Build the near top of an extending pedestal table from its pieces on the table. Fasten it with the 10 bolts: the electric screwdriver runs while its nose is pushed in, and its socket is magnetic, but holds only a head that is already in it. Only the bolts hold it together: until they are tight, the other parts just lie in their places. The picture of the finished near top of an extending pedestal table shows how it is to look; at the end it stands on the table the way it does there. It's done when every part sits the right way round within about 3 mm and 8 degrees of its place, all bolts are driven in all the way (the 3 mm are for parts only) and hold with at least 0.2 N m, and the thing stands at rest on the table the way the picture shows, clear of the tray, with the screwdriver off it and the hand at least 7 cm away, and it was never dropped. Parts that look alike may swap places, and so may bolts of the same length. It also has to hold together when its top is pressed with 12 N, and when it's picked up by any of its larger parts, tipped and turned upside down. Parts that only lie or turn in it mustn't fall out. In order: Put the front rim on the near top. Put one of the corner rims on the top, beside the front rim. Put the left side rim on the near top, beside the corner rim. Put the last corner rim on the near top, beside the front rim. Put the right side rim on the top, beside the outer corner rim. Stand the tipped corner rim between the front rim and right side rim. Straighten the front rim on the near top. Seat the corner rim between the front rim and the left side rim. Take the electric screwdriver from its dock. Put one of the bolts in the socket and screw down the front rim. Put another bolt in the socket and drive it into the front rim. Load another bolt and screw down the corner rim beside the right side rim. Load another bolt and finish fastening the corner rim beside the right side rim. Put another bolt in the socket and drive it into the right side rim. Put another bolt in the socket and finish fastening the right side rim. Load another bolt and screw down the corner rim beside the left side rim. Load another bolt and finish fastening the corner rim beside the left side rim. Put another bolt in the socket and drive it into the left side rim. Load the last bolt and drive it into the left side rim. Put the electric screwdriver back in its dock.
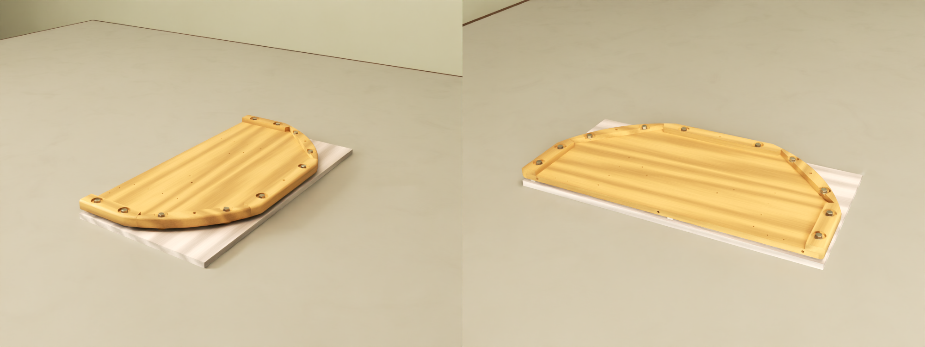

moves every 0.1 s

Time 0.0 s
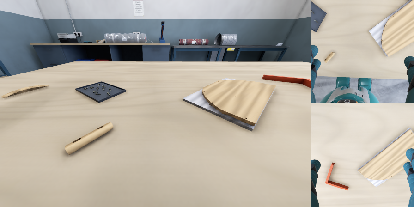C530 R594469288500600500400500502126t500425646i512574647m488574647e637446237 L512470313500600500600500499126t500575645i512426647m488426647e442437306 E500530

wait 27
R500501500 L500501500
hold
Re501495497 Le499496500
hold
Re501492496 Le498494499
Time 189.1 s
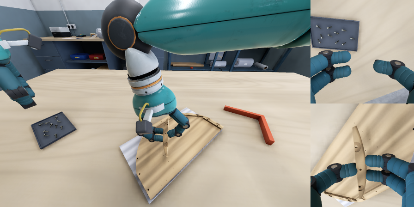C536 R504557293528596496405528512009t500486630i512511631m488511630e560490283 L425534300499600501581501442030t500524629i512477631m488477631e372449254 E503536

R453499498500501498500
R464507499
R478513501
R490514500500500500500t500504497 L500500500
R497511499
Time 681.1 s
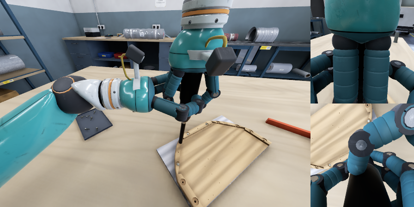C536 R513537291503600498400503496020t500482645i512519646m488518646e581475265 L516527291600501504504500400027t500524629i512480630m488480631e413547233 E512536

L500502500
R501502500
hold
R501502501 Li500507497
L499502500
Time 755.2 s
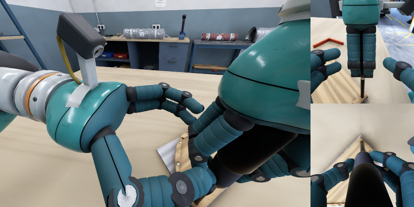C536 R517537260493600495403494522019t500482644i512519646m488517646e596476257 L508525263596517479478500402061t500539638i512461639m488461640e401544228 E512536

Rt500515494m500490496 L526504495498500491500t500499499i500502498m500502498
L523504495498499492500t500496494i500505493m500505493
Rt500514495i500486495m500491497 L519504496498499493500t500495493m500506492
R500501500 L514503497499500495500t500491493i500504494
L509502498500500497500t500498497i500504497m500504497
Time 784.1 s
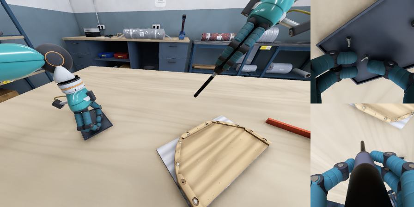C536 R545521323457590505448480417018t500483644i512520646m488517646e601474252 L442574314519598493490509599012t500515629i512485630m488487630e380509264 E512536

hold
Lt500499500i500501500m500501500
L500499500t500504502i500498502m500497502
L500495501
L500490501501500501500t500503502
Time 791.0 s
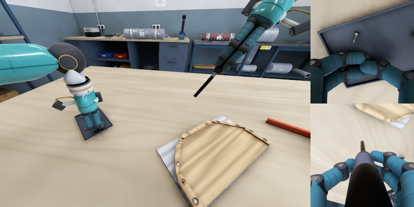C536 R545521323457590505448480417018t500483644i512520646m488517646e601474252 L442575314500600500462499592000t500505628i512496629m488496630e384510267 E512536

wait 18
Rt500527486
hold
hold
hold
hold
hold
hold
hold
hold
hold
hold
hold
hold
hold
R498502500500500501500 L499496500
R495507501 L499488500
R494510501500500501500 L502480501500497498500
R494510500501500501500 L505477502499491497500m500501499
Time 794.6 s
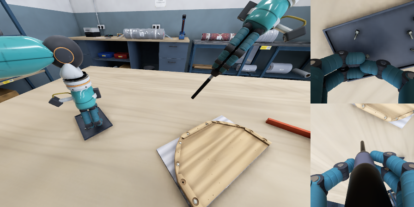C536 R543523323456590505448479417018t500483644i512519646m488517646e601475252 L442571314500600500461500592000t500505628i512496630m488496630e383508268 E512536

R496507500 L512482502497481494500
L522490503496470490500
L527496503494464488500
L529498504491463487500
L530498505489462487500
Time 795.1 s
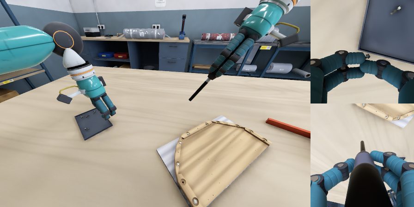C536 R542525323456589506448480417018t500483644i512519646m488517646e601477252 L455565316520598496420519556000t500505628i512496630m488496630e388513268 E512536

L530497505488463488500e518520497
Re501496500 L530497504486464489500
L529498504484464489500
L529497504482465490500
L530497503480467490500
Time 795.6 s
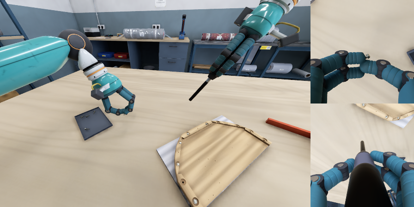C536 R542525323456589506448480417018t500483644i512519646m488517646e601476252 L472563318545589491411543484000t500505628i512496630m488496630e398523266 E512536

L529497504479468490500
L527498504477468490500
L527498504475469490500
L528498504474470491500
L528497505473472492500
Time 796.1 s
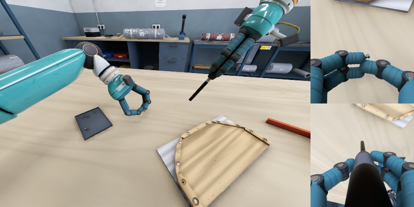C536 R542525323456589506448480417018t500483644i512519646m488517646e601476252 L488561320566574487448533421000t500505628i512496630m488496630e410530265 E512536

L528497505471474491500
L527497504470475491500
L527498503468476492500
L528498503467478492500
L529498503466480492500
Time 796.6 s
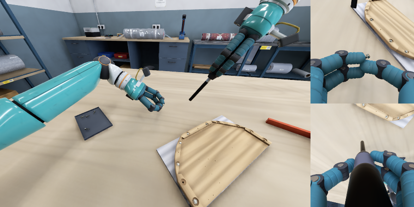C536 R542525323456589506448480417018t500483644i512519646m488517646e601476252 L504559322583553484493481402000t500505628i512496630m488496630e423533264 E512536

L530498504465482493500
L530498504464484493500
L530501502470487494500
L531504499478491496500
L525504498487495498500
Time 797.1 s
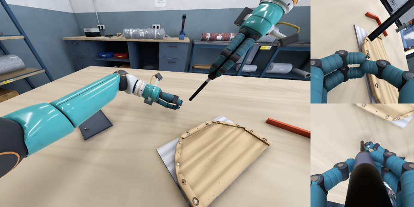C536 R542525323456589506448480417018t500483644i512519646m488517646e601476252 L520559323592534482511432428000t500505628i512496630m488496630e438533265 E512536

L516503498495498499500
L508503499
L503502499
hold
L500500500
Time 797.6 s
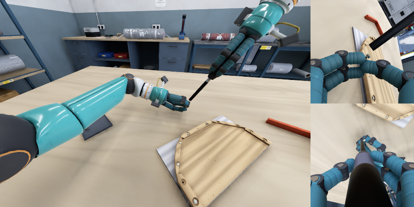C536 R542525323456589506448480417018t500483644i512519646m488517646e601476252 L526560322593531482512426434000t500505628i512496630m488496630e441532265 E512536

hold
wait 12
R500500498m500478491
R500500496
R499500495
R499500496
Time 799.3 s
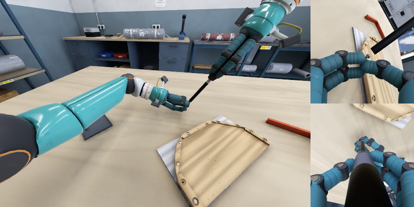C536 R542526322456589506448480417018t500483644i512519646m488517646e602476252 L526560322593531482512426434000t500505628i512496630m488496630e441532265 E512536

R499501497 L500499500
R499502499
hold
R500501500
R500500500497505501500
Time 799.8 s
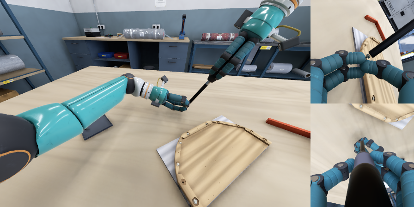C536 R541527321456589506448480417018t500483644i512519646m488517646e602477251 L526560322593531482512426434000t500505628i512496630m488496630e441532265 E512536

R500500500494512501500
R500500500490520502500
R500500500486527503500
R501501500483533503500
R501501500482535503500e503495499
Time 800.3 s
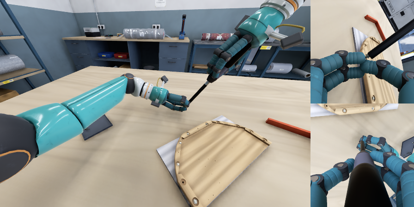C536 R541527321454588506418460459018t500483644i512519646m488517646e602477251 L526560322593532482512426434000t500505628i512496630m488496629e441532265 E512536

R501500499482536503500
R501500498482536503500
R501499499484532503500
R501500499486527502500
R500500499494510501500
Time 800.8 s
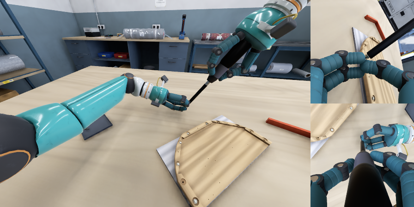C536 R542527321453588507415453521018t500483644i512519646m488517646e604475250 L526560322593532482512426434000t500505628i512496630m488496629e441532265 E512536

R499500500505489499500e499499500
R498500500513475498500
R498500501517467497500 Lt500498499i500502499
R498501501518464497500
R498500501518464497500e496501503 Li500502500
